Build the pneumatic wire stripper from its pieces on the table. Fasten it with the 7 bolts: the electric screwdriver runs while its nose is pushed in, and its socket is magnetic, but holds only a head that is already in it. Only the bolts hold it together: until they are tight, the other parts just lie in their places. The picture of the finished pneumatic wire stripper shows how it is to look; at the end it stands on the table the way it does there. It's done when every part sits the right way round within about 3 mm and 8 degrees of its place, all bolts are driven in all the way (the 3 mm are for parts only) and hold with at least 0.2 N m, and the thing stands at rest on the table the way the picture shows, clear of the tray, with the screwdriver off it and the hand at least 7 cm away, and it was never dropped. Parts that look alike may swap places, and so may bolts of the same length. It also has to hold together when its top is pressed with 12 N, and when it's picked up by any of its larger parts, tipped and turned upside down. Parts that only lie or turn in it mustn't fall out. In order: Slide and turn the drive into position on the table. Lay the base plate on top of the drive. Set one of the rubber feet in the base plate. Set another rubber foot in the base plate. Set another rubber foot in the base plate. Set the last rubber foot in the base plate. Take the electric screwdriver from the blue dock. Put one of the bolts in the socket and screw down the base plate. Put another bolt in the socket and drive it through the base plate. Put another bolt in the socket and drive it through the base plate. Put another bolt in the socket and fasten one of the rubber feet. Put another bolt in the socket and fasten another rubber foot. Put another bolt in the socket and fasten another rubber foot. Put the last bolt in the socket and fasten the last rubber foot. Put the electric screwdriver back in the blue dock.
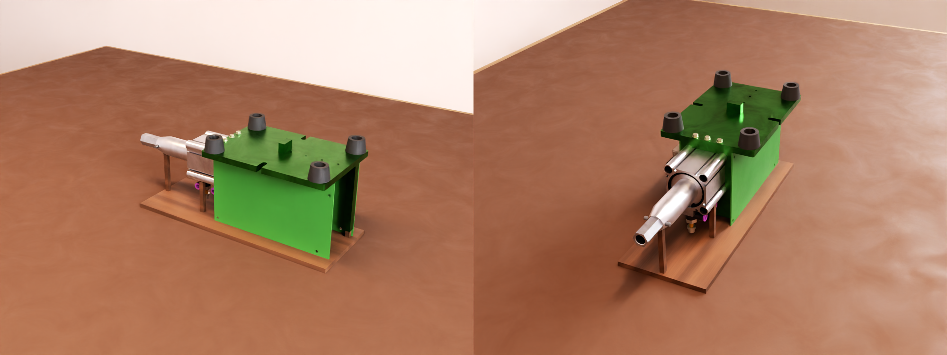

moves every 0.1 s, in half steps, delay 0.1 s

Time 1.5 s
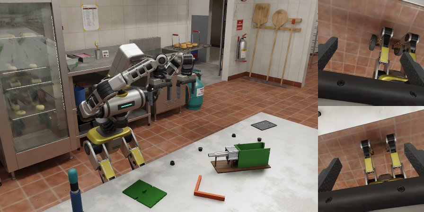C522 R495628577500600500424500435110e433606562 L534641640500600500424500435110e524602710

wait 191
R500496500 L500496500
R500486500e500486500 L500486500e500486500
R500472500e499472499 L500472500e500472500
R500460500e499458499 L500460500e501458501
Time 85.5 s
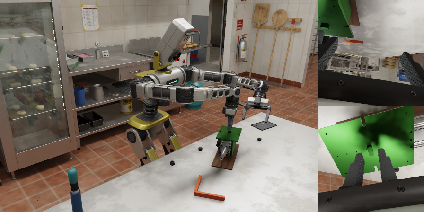C522 R591673594500600500461500408025e525614565 L625665598469572438586493449110e611631697

L545526554545512470500
R500502500 L545516554543508474500e502480475
L543506551540506476500
L538498547535504480500
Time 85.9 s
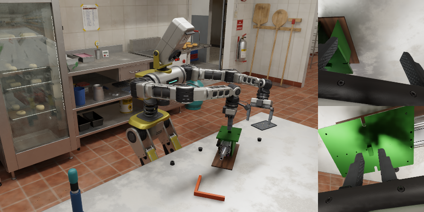C522 R591674594500600500461500408025e525614565 L635671610483593469579494439110e612626691

L534490540530502483500
L529492536526500485500e499490484
Re501496502 L524492530521500489500
L517494522516500492500
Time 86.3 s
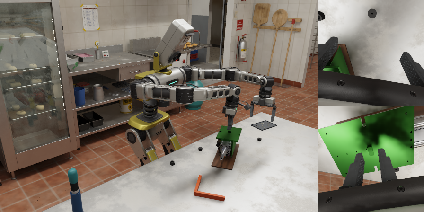C522 R591673594500600500461500408025e525615565 L642670619495599491577498436110e611622688

L510492515510500493500
L505498508
L502498503502500499500
hold
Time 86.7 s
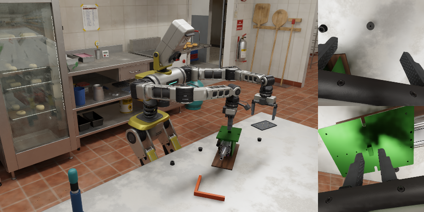C522 R591673594500600500461500408025e525614565 L645669622500600499577499436110e611620687

hold
hold
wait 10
R496500498 L500506500
R486498490 L500520500
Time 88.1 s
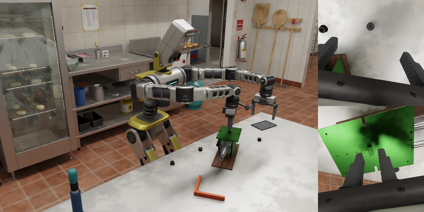C522 R591673594500600500461500408025e525614565 L645668623500600500577500436110e611620686

R471494478 L500542500500500500460
R453490461 L501568502500500500460
R436488449500500500515 L501584502500500500460
R423482441 L498586501500500500466
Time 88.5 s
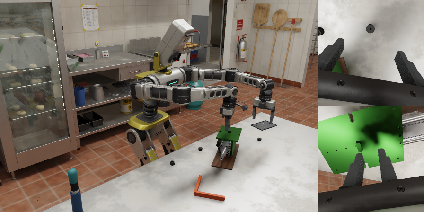C522 R585672590500600500462500408025e520613559 L645677623500600500577500436074e611624687

R415478436 L499570498
R413480433 L499546498
R413482433 L500526500
R416482433 L500512500
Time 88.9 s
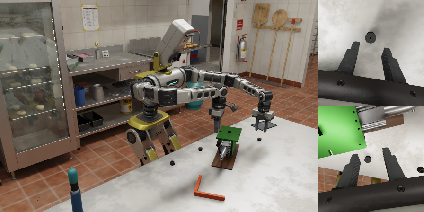C522 R567668576500600500461500408040e502611545 L645692623500600500577500436040e611631686

R418480434e407490468
R417480432
R417482432
R417482432
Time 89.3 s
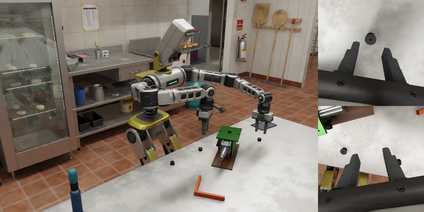C522 R549664562500600500462500408040e481609538 L645694623500600500577500436040e611631686

R420482436
R422484439
R431486445
R442486452
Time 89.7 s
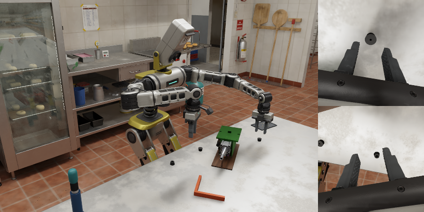C522 R532660548500600501462501408040e461611536 L645694623500600500577500436040e611631686

R457488464
R472492475
R484496487
hold
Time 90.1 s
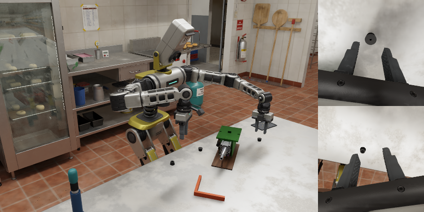C522 R522658540500600501462501408040e451613538 L645694623500600500577500436040e611631686

hold
hold
hold
hold
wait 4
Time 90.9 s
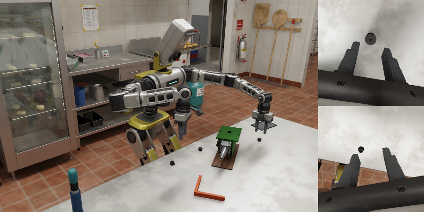C522 R521658540500600500462500408040e450613538 L645694623500600500577500436040e611631686

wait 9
L500506500
L500516500
L500530500
L501540502
L499544503
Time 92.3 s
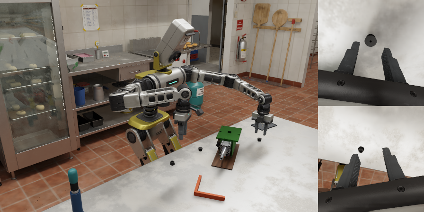C522 R521658540500600500462500408040e450613538 L645697623500600500577500436040e610633686

L501538502
L500528500
L500518500
L500510500
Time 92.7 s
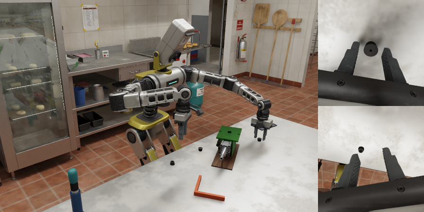C522 R521658540500600500462500408040e450613538 L645705623500600500577500436040e610636685

hold
L499502498
L499500498500500500460
L500500500
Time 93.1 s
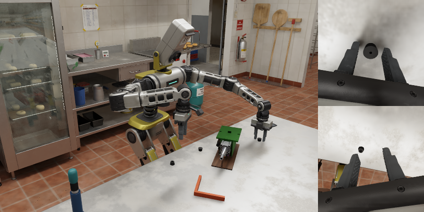C522 R521658540500600500462500408040e450613538 L645706623500600500577500436040e609637684

hold
hold
hold
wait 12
R504500502502502499500 L500496500
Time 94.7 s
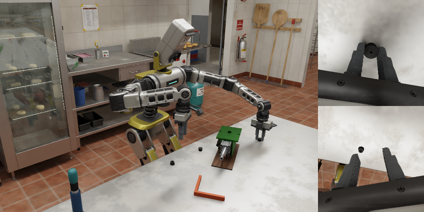C522 R521658540500600500462500408040e450613538 L645706623500600500577500436023e609637684

R513500513508506495500 L500488500
R524500530518514488500 L493474497496498505500
R539500549532526479500e492504503 L480456494489492509500
R552500564545536473500 L463442488480486518500
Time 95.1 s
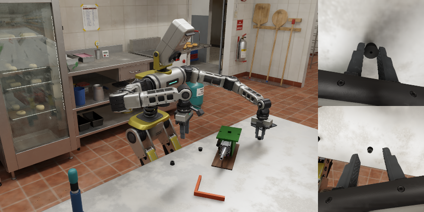C522 R525658544506599510455512411040e450613538 L644702622498600498578500437023e610636685

R563494578557540470500 L444432480473482528500
R572490584565542472500 L428426471466478536500e501488549
R575490585568540477500 L414430468464474543500
R575488585571538480500 L406434466464474547500
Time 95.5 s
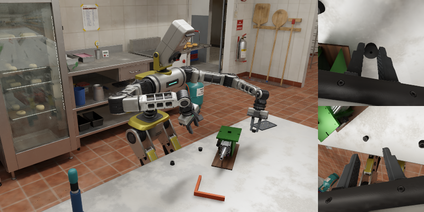C522 R539656560533584543439554442040e449616538 L631687618479595475586505449023e611634695

R572486584574534482500 L402436466467476548500
R571484583577530483500 L400434468468478550500
R569484579579524486500 L398434469467478552500
R563486571577520490500 L395436468468480554500
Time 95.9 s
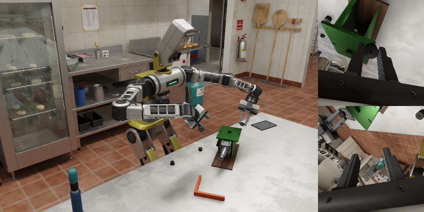C522 R554654578555547570439579495040e452623537 L610673611456574449588525461023e610637706

R556486559573514491500 L396440465470482553500
R543486548562510493500 L398442464471486555500
R530490531544506495500 L400444465472488556500
R515494516527502497500 L408448465472490556500e485544503
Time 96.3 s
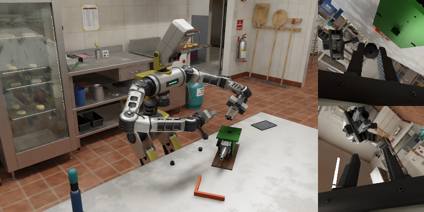C522 R565651590563507577444573539040e459637538 L588660604441540430578551463023e607643713

R506498506e506510501 L422456465475494552500
L440466470481496544500
L461478477486498530500
L481488486492498520500
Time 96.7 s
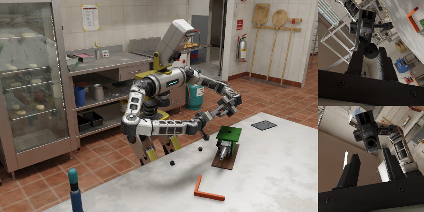C522 R566650591563500577445571545040e461641538 L572652597436506423558569457023e603653711

hold
hold
hold
hold
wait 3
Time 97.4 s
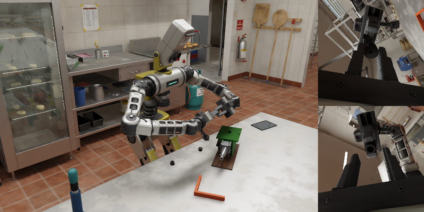C522 R566650591563500577445571545040e461641538 L571651596436500423554571455023e602656710

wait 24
R504500502
R509502506
R515504512
R520506516
R520504516
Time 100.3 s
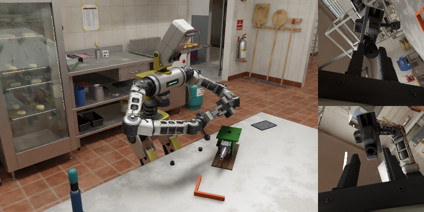C522 R568651593563500577445571544040e463642538 L571651596436500423554571455023e602656710

R517502515
R510500512
R507500507
hold
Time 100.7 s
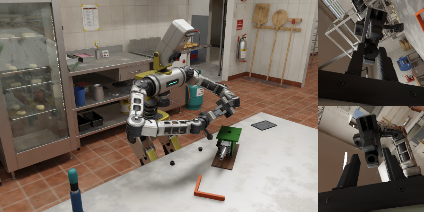C522 R572651596563500578445571545040e467643539 L571651596436500423554571455023e602656710

R501500502
R500500500502500499460
R500500500
hold
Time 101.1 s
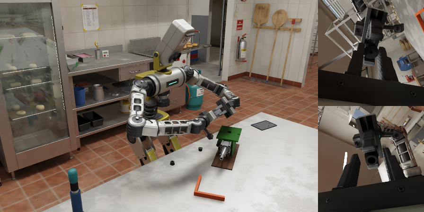C522 R572651596563500577445571545029e467643539 L571651596436500423554571455023e602656710

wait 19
L500500500500500500517
hold
hold
hold
hold
hold
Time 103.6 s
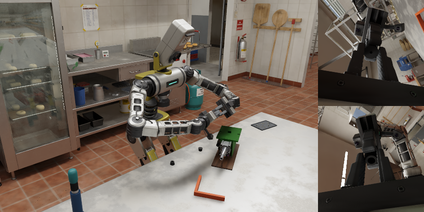C522 R572651596563499578445571545021e467644539 L571651596437500423554571455028e602656710

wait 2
L501500502
R496500498 L505500508
R496502493498500504500 L514500517499500498500
R495508489493502512500 L524496530501500494500
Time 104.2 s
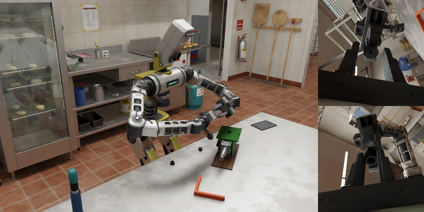C522 R572651596563499577445571545021e467644539 L571651596436500423554571455040e602656711

R497514485485502524500 L532492541507502486500
R503526483475504543500e517408482 L542484554515504471500
R509536485468506557500 L549482561519506456500
R511544481462510566500e552376499 L557486568525508443500
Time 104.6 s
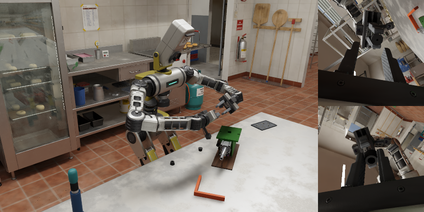C522 R572655593563519576434564539021e468633536 L578649605436511424562566458040e603649718

R510544479458514568500 L560490573529512435500e509420528
R509544477455518570500 L565498582534516432500
R509542477452522570500 L570506588537520433500
R504540476450526566500 L572514592538524434500
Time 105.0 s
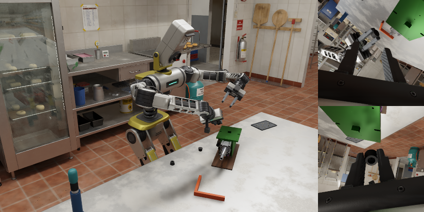C522 R574664589547567558412535531021e482604539 L591647621446554436584540463040e605633725

R499530477447528561500e599414586 L574518590539528436500
R497524481448528556500e590456575 L572524592543532438500
R496520483454526547500e578488561 L570530588547532443500
R496514491466520532500 L559534576545532452500
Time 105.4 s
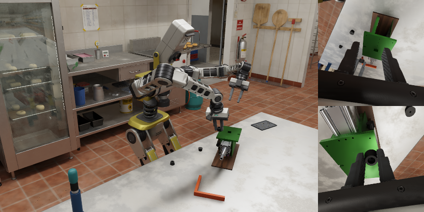C522 R574671584516597519409507541021e503586556 L607650640471589465588511453040e606626725

R497508495479512519500e536504529 L546536559540528459500
R499504498489506509500 L529528536531522470500
R500502500 L515518516520514482500
L506510506509508492500
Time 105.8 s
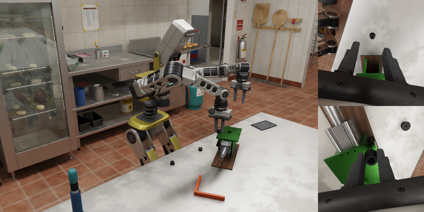C522 R573673583500600500413500550021e512586563 L617657654496600496579500439040e606625723

hold
hold
hold
hold
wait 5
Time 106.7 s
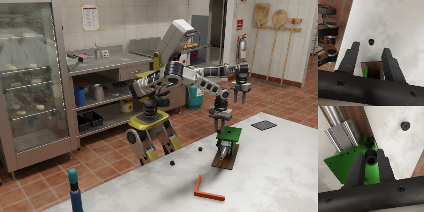C522 R573673583500600500413500550021e512586563 L618658654500600500577500436040e607625722

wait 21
R499502498
R499508498
R498514497
R498518497
R498518497
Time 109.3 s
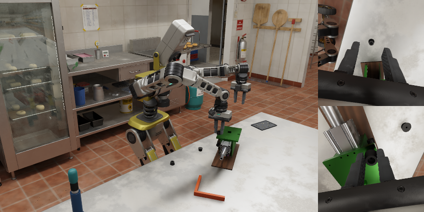C522 R573675582500600500413500550021e512587563 L618658654500600500577500436040e607625722

R499518498
R500512500
R498508501
R500504500
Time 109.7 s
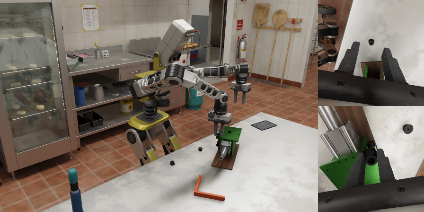C522 R573678582500600500413500550021e513589562 L618658654500600500577500436040e607625722

R500502500500500500515
R500502500
hold
R500500500
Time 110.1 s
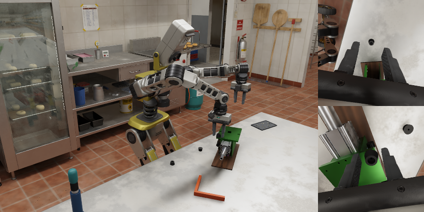C522 R573679582500600500413500550036e513589562 L618658654500600500577500436040e607625722

R500498500
hold
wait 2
Re488548460
hold
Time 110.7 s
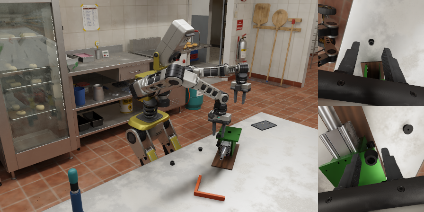C522 R573679582500600500413500550036e513589562 L618658654500600500577500436040e607625722

hold
hold
hold
L500500500
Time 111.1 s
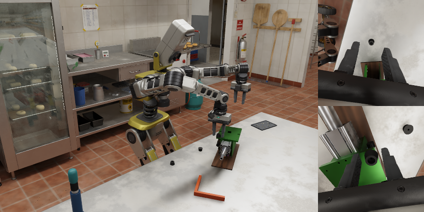C522 R573679582500600500413500550036e511595557 L618658654500600500577500436040e607625722

hold
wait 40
R500498500 L499504498500502500500
R500490500 L497514495500510500500
R498476497 L494528487500522500500
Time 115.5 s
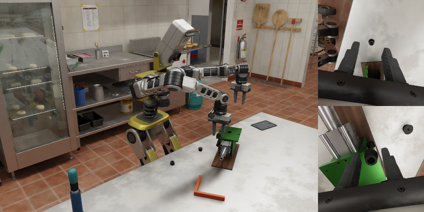C522 R573678582500600500413500550036e511595557 L618659654500600500576500435040e607625723

R488458489 L488548474500536500500
R474444479 L484566465500550500500
R455438465 L481578460500562500500
R440444453501500502504 L480584458500566500500
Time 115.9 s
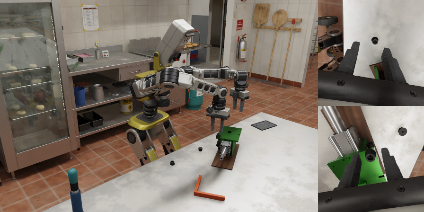C522 R569669579500600500413500550036e507591555 L615670648500600500553500415040e608628720

R433454441e417478468 L480584458500568500500
R427464433 L482578462500566500500e504524469
R420468433 L487564470499560498500
R418472434 L491550479499550498500
